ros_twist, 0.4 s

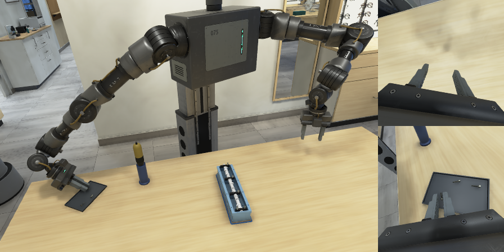R -14 -656 19, 36 61 -70, 86 -51 0, 12. L 401 268 115, 0 0 -100, 73 68 0, 60. Base. Camera 904 -647 744, -75 43 -51, 53 84 -7

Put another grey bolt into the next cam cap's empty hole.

right_twist: {linear: {x: 0.000, y: 0.000, z: 0.000}, angular: {x: 0.00, y: 0.01, z: 0.00}}
right_gripper: {position: 0.000}
left_twist: {linear: {x: 0.000, y: 0.000, z: 0.000}, angular: {x: 0.00, y: 0.00, z: 0.00}}
left_gripper: {position: 0.060}
cmd_vel: {linear: {x: 0.000, y: 0.000}, angular: {z: 0.000}}
